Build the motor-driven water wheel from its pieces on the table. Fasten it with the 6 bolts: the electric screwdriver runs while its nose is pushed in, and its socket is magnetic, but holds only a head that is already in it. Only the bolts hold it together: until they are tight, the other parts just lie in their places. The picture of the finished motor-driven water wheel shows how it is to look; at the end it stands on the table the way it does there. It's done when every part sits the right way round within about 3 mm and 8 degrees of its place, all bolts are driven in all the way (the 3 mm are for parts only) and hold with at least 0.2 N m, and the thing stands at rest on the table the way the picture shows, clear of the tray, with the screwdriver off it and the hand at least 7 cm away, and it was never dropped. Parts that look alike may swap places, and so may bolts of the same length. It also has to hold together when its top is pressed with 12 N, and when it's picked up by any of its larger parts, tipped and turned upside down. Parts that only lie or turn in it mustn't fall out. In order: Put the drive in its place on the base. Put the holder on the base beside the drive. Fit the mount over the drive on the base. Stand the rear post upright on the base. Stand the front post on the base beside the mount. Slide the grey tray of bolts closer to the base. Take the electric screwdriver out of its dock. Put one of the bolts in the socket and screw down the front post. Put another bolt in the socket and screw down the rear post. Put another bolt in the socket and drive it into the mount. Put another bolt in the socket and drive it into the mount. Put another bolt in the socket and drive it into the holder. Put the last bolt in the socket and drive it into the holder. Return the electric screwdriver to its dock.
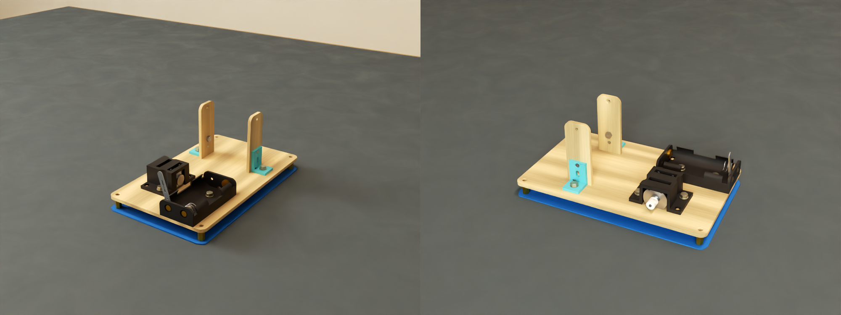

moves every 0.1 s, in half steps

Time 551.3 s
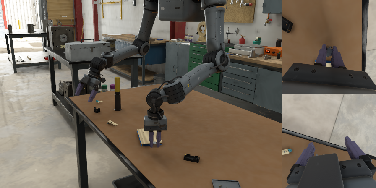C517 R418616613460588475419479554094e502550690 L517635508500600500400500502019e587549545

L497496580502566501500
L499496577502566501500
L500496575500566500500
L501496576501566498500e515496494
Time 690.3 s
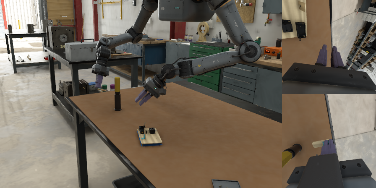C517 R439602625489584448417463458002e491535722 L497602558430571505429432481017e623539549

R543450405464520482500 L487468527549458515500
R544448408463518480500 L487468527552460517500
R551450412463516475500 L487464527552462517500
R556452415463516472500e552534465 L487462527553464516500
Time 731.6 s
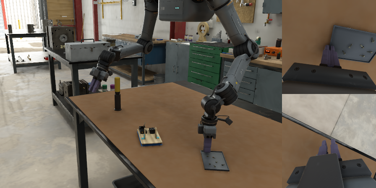C517 R431606613460587471413473542014e508549701 L576645514500600497489497401003e626540564

L505506574
L504506571
L503506561
L503506561
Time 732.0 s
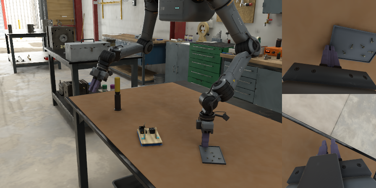C517 R431606614460587471413473542014e508549701 L577645526500600498489498401003e631537570

L503506557
L502506549
L502506538
L501506530
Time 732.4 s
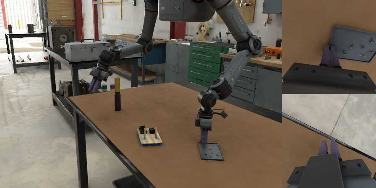C517 R431606614460587471413473542014e508549701 L577645532500600498489498401003e633535573

L501506523
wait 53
L500506516
L501506514
L501504510
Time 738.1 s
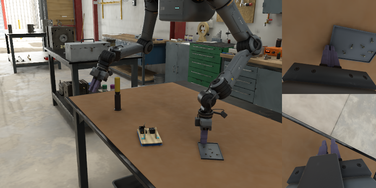C517 R431606614460587471413473542014e508549701 L577645533500600498489498401003e633535574

L501502507
L501500503
L501498503
L502498501
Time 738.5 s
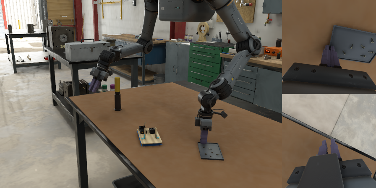C517 R431606614459587472413473542014e508549701 L577645533500600499489499401003e633536574

L500498500500500500515
L500498500500500500508
hold
hold
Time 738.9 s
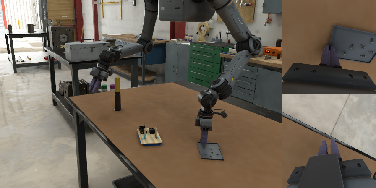C517 R431606614459587471413473542014e508549701 L577645533500600500488500401010e633536573

hold
hold
hold
L500496500
L500492500
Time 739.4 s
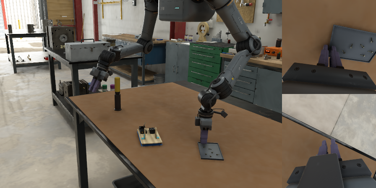C517 R431606614460587472413473542014e508549701 L577644533500600500489500401011e633536574

L502484501
L501474503
L500470500e504496518
L499470497
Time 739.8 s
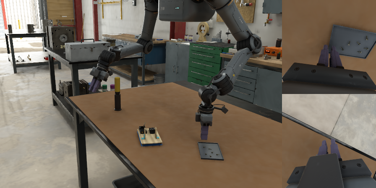C517 R431606614460587471413473542014e508549701 L577639533500600500489500401011e634534576

L498474499
L500482500
hold
L500498500
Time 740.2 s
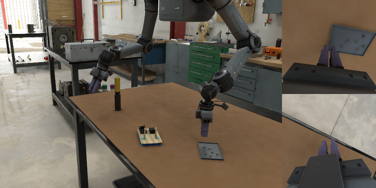C517 R431606614460587471413473542014e508549701 L577635533500600500489500401011e635534578

hold
hold
L500500500
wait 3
R500496500 L500496500
R500484500e501484498 L500484500e500484500
R500468500e501466498 L500468500e500464500
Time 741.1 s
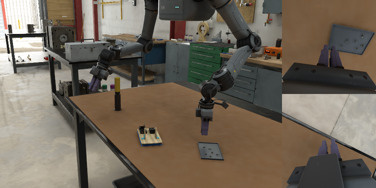C517 R431603614459587472413473542014e508548701 L577632533500600500489500401011e635533578

R500454500e501450498 L500456500e499452497
R500448500e500446500 L500448500e499446497
R500446500e498440499 L500444500e498442499
R500448500e501440498 L500448500e496442500
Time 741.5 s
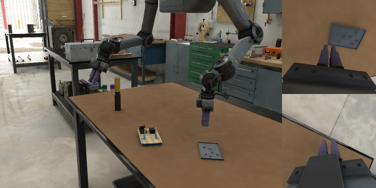C517 R431591614459587472413473542014e508538701 L577621533500600500489500401011e635522578

R500456500e502444496 L500456500e494446499
R500470500e502454496 L501468498e494458499
R500486500
hold
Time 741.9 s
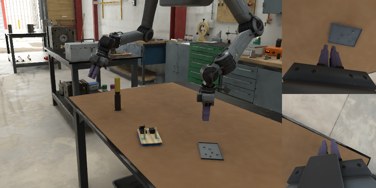C517 R431586614460587471413473542014e508530701 L577615532500600500489500401011e635514578

R500500500 L499500502
hold
L500498500
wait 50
R502500501500500500540
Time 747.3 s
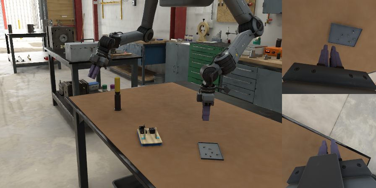C517 R431586614459587472413473542014e508530701 L577615533500600500489500401011e635514578

R507500508499506497540
R514500517499514493540
R526502528500526488540
R537502541502538485540
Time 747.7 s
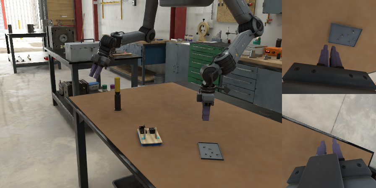C517 R434586618461589476417478551029e512531701 L577615532500600500489500401011e635514578

R551504553503546479530
R558506560500552475500
R562508562499554472500
R563506560499554472500
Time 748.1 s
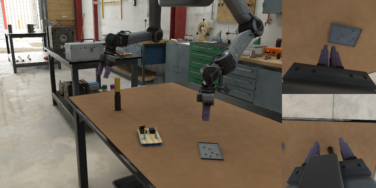C517 R446587630471595489439491579059e527531700 L577615533500600500489500401011e635514578

R562506557502554471500
R561508554503552470500
R558508548502548471500
R553508541502540476500
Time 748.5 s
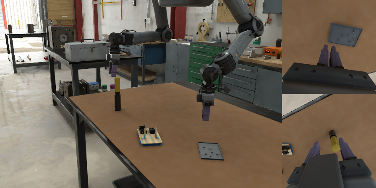C517 R460588642490600497474500597059e541530694 L577615532500600500489500401011e635514578

R535506531503528481500
R519504520502516488500
R509500509
R504500502501502498500
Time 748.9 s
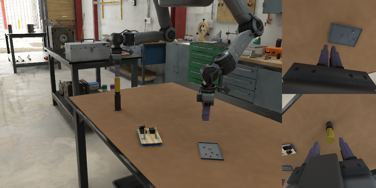C517 R465589647500600499488501599059e545530690 L577615532500600500489500401011e635514578

hold
R498500499
hold
hold
hold
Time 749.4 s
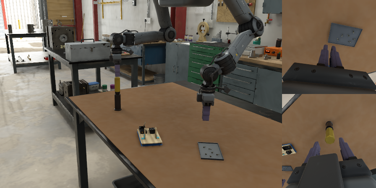C517 R465589647500600500488500599059e545530691 L577615533500600500489500401011e635514578

hold
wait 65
R499506502500494500500
R499512502500486500500
R497522501500476500500
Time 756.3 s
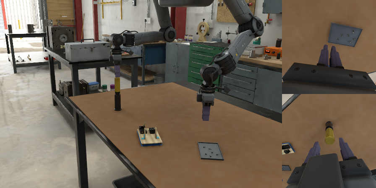C517 R465591647500600500483500599059e545530690 L577615533500600500489500401011e635514578

R497532501500470500500
R500542500500470500500
R500548500499474502500
R499550502499484502500
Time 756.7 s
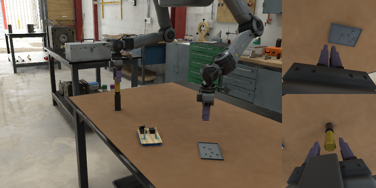C517 R465599647500600499462501593059e544530689 L577615533500600500489500401011e635514578

R501548503500494500500
R502540501
R500530500
R499518502
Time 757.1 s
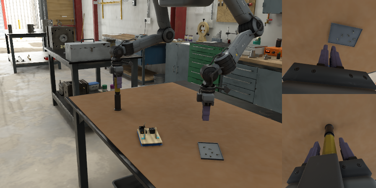C517 R465609648500600499460501592059e542531690 L577615533500600500489500401011e635514578

R499508502
R500504500
hold
hold
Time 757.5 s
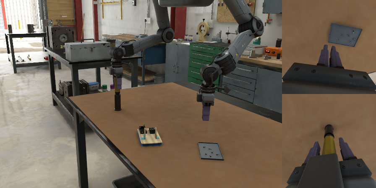C517 R465610648500600499460501592059e542531689 L577615533500600500489500401011e635514578

R500500500500500500460
R502500501500500500460
R500500500500500500460
hold
R500500500500500500460
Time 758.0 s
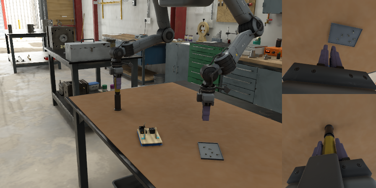C517 R465610648500600499460501592032e542531689 L577615533500600500489500401011e635514578

R500500500500500500462
hold
hold
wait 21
R503498499
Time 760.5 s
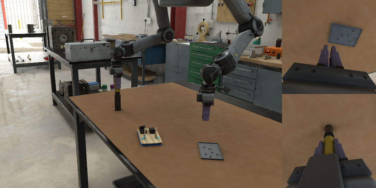C517 R465610648500600500460500592032e542531690 L577615533500600500489500401011e635514578

R502490501
R500480500
R498466499500500500500
R498450499
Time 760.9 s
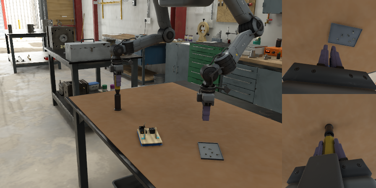C517 R465604648500600499460500591032e543531690 L577615532500600500489500401011e635514578

R499436502
R499426502
R497420501
R493418496499500502500
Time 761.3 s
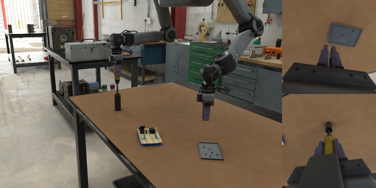C517 R465588648500600499460500592032e546530689 L577615533500600500489500401011e635514578

R481426489497500510500
R461438479491500520500
R436454467484500532500
R416464454479502543500
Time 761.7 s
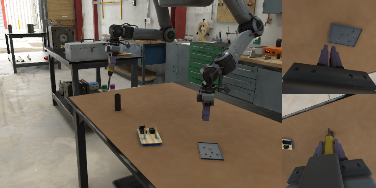C517 R454576642480598491460501592032e544530690 L577615532500600500489500401011e635514578

R405468449475502550500
R401472448471500553500
R408476451472498551500
R422478459476498544500
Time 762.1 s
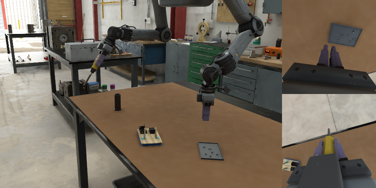C517 R433570631447580472459505591032e538530697 L577615532500600500489500401011e635514578

R445482472483498532500
R467488482489498519500
R484494491495500509500
R494498499498500504500
